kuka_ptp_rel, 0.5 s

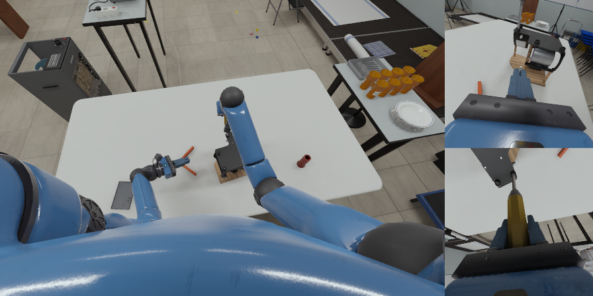R joints -28 24 94 -8 -92 15, 603 29 340, 45 8 -89, -19 98 -1, 36. L joints 36 -4 73 75 -86 69, 435 213 158, 54 -79 -28, -82 -57 -1, 2. Torso joints 831. Base. Camera 93 5 977, 46 4 -89, 9 -100 0

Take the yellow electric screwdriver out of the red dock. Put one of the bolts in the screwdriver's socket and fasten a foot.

R: PTP_REL {A1 0.16, A2 -0.02, A3 0.00, A4 0.48, A5 0.17, A6 -1.00}
R: GRIP(26.5)
L: GRIP(0.3)
